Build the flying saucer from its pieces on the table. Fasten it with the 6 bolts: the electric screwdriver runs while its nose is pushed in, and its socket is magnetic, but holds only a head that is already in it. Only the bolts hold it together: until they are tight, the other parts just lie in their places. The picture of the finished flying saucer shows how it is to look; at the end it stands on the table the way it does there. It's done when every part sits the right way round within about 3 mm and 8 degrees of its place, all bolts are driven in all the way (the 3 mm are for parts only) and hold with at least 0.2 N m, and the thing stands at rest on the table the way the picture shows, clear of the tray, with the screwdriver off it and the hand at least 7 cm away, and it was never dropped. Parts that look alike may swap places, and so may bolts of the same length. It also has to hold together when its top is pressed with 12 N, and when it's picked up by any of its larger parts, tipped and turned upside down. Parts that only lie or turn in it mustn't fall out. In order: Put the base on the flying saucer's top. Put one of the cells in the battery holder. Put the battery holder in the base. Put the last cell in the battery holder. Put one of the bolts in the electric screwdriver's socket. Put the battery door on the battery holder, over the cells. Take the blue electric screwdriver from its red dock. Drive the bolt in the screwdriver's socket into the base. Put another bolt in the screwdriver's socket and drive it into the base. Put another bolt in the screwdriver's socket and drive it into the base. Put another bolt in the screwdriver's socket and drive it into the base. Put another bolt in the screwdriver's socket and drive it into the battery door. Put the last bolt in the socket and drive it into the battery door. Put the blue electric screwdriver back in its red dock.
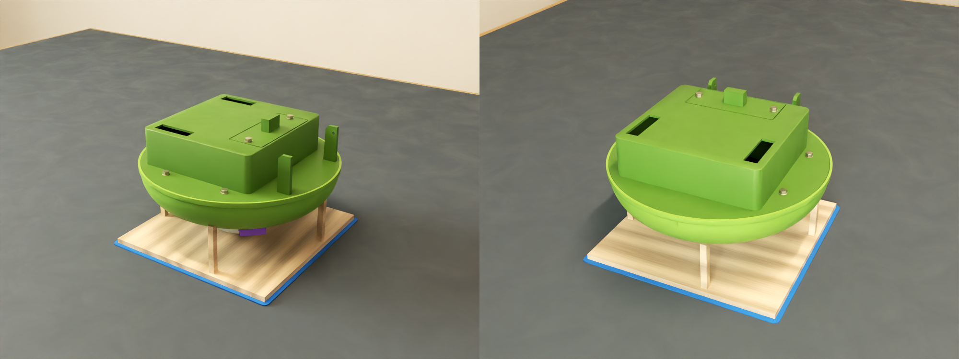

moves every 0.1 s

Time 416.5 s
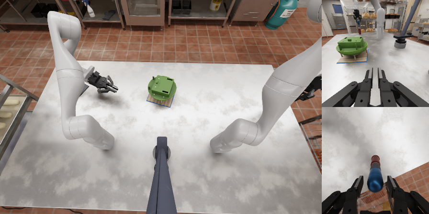C564 R681651346498600500551501586055e609540340 L432673366590527466465500406011e403586385

R500469499
R500476501
R501484500
R500493500
R500498499
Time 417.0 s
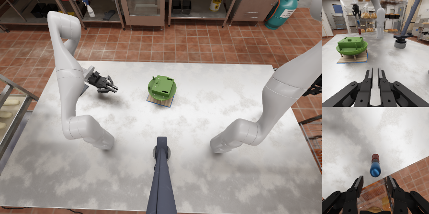C564 R681638346498600500551501586055e606538337 L432673366590527466465500406011e403586385

hold
hold
hold
hold
hold
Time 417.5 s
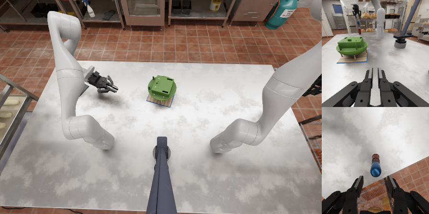C564 R681638346498600500551501586055e606538337 L432673366590527466465501406011e403586385

hold
hold
hold
hold
hold
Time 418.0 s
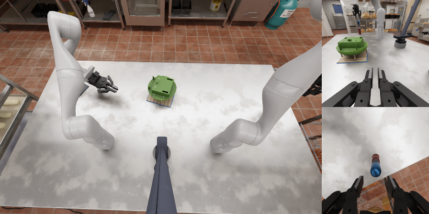C564 R681638346498600500551501586055e606538337 L432673366590527466465500406011e403586385

done
